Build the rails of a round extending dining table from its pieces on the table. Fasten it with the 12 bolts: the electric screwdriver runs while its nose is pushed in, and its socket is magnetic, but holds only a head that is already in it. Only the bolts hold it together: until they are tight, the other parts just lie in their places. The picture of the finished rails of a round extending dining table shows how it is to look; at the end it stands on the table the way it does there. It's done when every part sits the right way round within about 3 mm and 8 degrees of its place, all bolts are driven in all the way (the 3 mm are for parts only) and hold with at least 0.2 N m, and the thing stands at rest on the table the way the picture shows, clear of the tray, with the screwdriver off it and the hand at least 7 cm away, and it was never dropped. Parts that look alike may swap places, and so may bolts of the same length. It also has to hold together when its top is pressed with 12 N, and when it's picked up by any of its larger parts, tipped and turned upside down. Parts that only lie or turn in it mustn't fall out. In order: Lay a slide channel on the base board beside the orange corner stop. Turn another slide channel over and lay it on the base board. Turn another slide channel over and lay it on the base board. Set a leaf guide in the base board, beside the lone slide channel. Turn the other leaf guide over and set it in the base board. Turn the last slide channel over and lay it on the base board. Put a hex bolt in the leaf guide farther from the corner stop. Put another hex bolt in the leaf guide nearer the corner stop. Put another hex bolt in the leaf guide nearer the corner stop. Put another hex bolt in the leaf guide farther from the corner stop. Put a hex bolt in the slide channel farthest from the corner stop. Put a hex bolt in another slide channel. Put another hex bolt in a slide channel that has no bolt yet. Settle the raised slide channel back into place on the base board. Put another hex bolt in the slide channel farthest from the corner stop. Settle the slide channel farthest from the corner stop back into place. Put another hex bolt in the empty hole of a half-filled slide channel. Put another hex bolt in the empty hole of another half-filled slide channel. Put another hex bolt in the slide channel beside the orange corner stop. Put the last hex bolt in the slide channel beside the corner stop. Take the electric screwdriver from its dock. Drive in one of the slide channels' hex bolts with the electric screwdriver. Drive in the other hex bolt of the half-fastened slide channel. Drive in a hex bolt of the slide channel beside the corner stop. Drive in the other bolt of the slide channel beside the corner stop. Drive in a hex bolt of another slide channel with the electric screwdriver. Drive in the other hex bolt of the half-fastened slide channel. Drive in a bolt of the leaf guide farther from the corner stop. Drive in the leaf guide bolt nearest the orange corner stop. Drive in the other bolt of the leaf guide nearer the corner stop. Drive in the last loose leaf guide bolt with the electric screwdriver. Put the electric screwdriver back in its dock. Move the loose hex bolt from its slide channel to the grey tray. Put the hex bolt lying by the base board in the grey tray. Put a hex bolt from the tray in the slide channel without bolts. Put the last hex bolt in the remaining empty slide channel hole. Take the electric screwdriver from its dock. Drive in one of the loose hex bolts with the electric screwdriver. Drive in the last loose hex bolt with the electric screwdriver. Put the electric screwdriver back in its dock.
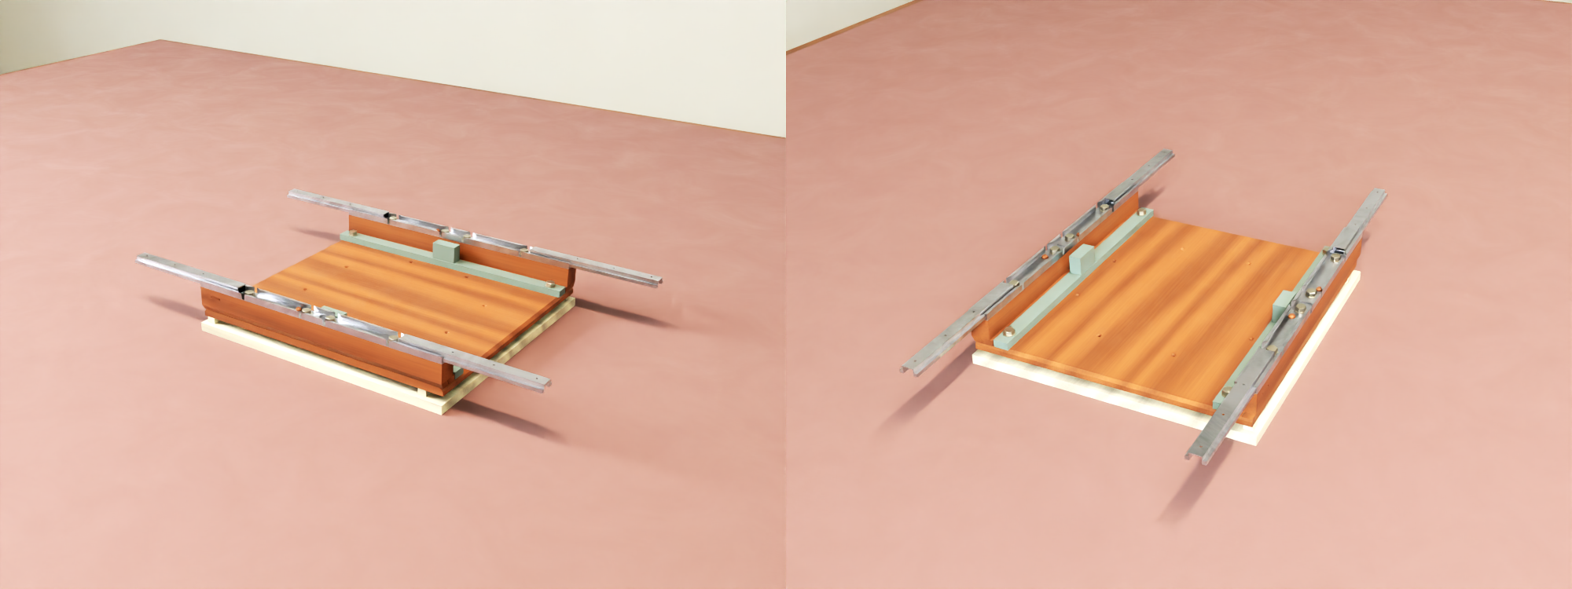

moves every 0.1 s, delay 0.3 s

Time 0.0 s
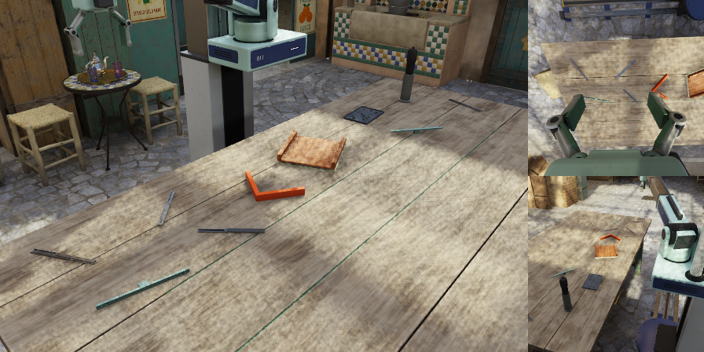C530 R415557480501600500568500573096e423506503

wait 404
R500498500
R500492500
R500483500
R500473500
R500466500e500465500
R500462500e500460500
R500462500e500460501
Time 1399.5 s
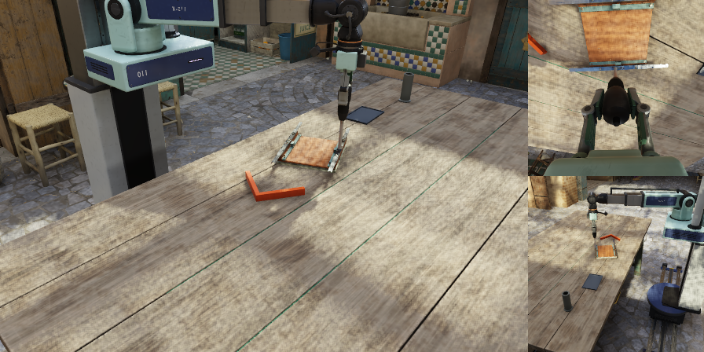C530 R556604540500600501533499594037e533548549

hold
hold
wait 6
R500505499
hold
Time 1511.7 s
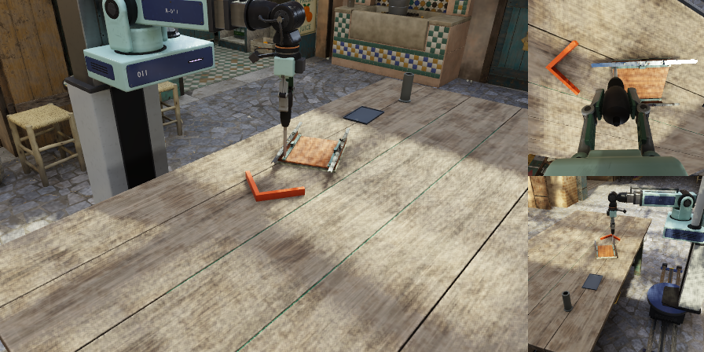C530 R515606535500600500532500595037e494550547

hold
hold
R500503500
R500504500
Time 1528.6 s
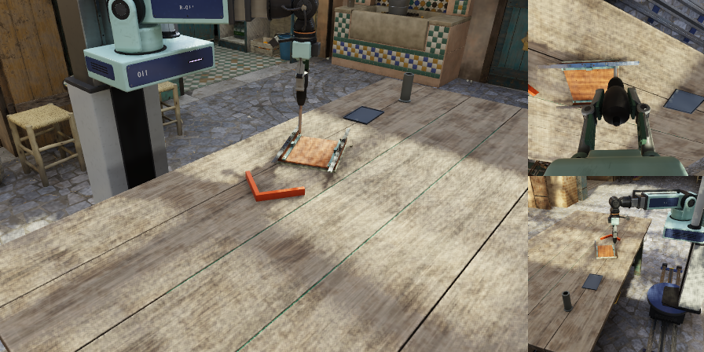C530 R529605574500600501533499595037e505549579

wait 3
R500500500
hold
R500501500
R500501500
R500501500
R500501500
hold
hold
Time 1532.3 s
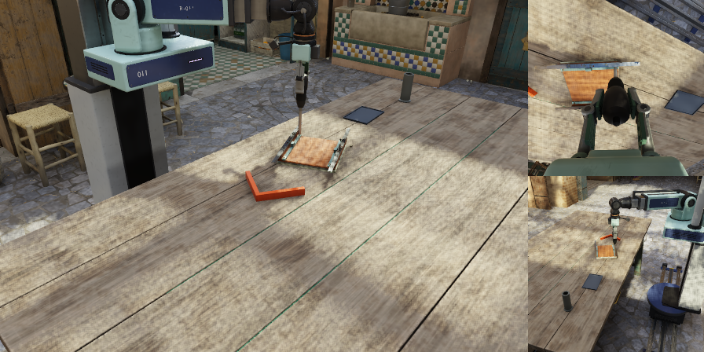C530 R529607574500600501533499595037e505550579

hold
hold
hold
hold
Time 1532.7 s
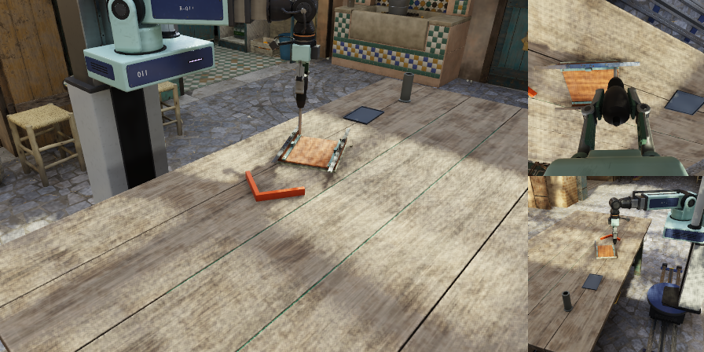C530 R529607574500600501533499595037e505550579

R500504501
hold
hold
hold
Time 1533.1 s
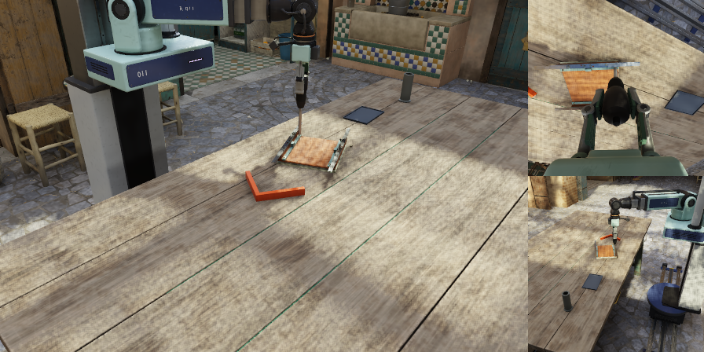C530 R529607574500600501533499595037e505551579

hold
hold
hold
R500503500
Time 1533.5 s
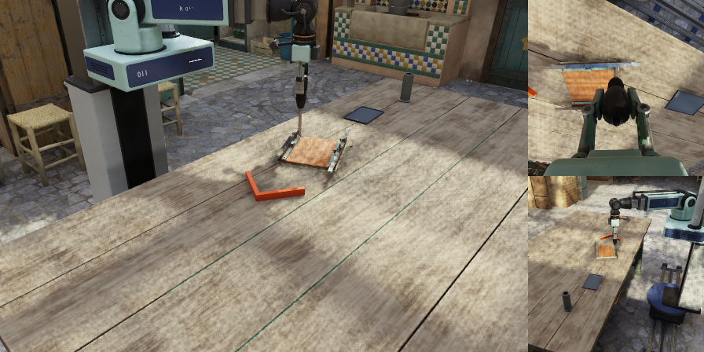C530 R529608575500600500533500595037e505551579

hold
hold
hold
R500504500
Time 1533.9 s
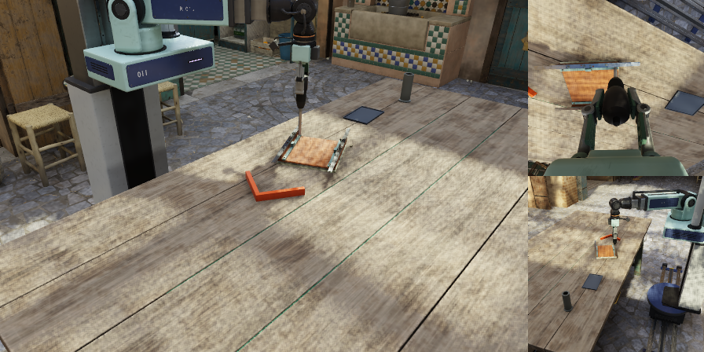C530 R529608575500600501533499595037e505551579

hold
hold
R500504500
hold
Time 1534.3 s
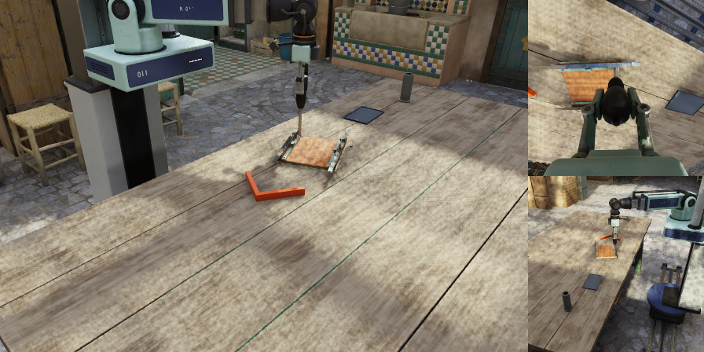C530 R529608574500600501533499595037e505551579

hold
hold
R500504500
hold
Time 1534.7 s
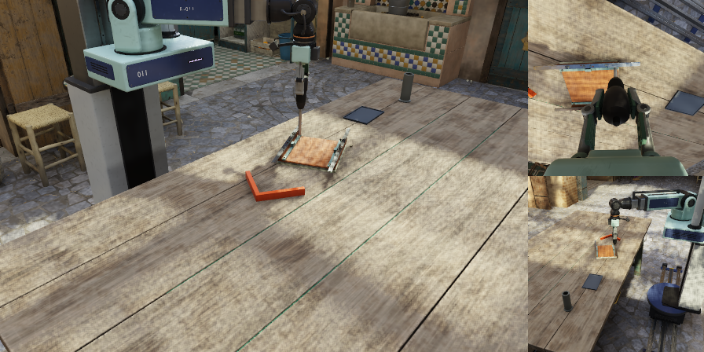C530 R529608574500600501533499595037e505551579

hold
R501504500
hold
R500504501
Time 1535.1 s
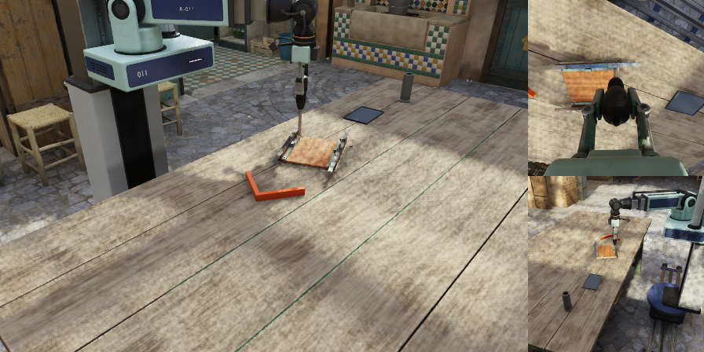C530 R529608574500600501533499595037e505551579

R500504501
hold
R500505500
hold
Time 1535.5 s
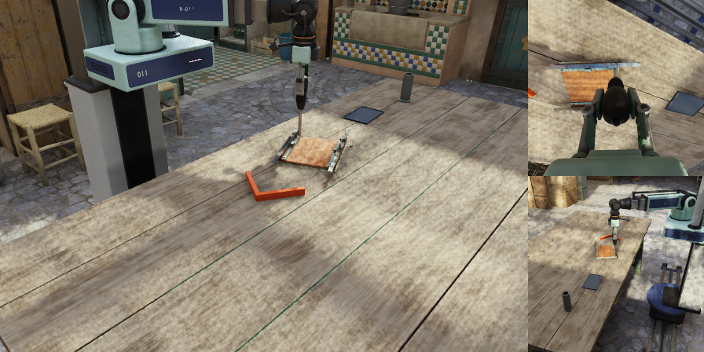C530 R529608574500600501532499595037e505551579

R500504500
hold
hold
hold
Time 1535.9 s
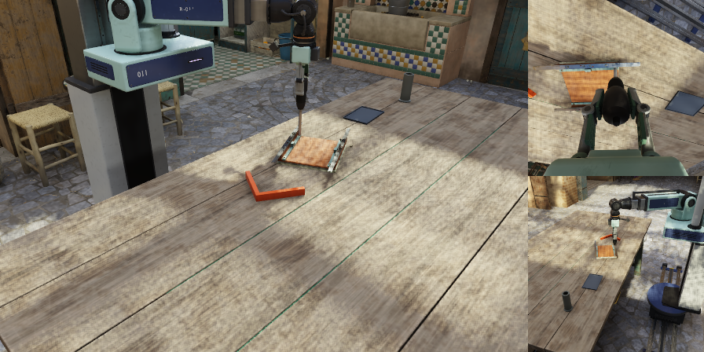C530 R529608574500600501533499595037e505552579

hold
hold
R500505500
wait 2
R500504500
hold
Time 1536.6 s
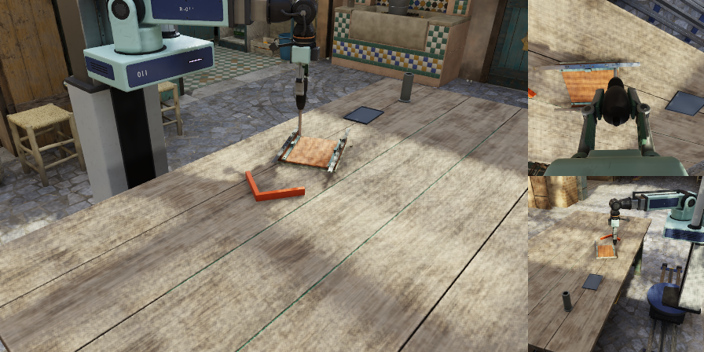C530 R529608574500600501533499595037e505552579

hold
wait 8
R500502498502500499500
R498500494505500498500
R496499487509500497500
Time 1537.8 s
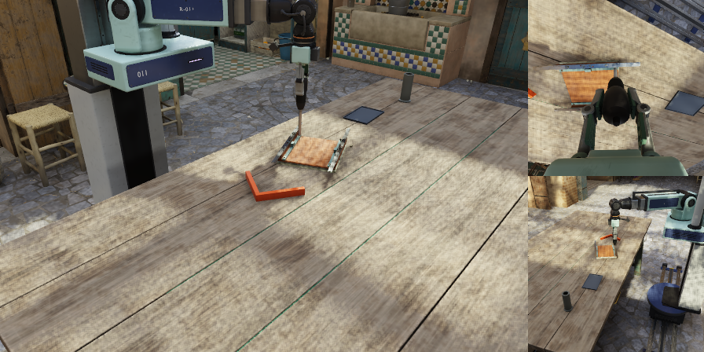C530 R529608574500600501533499595037e505551579

R494501481513499495500
R492503476517500494500
R491506474519500493500
R491507474519500493500
